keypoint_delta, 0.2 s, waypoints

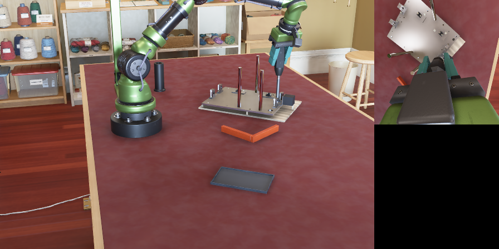R 310 429 1672, -15 92 36, 92 0 38, 37. Camera 617, 0 37 93, 100 1 0

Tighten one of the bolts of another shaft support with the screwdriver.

R500499501515500505484500493
